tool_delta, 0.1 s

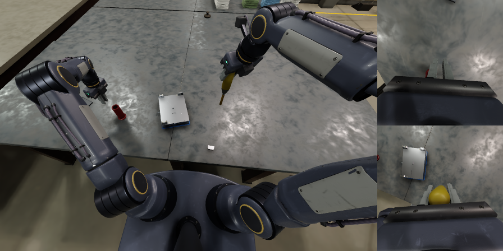R 146 351 425, -16 92 37, 92 0 38, 34. L -477 606 523, -7 100 -3, 24 5 97, 12. Base. Camera 691, 0 86 51, 100 0 0

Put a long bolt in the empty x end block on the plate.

R500500499500500500466 L547476507501514505500
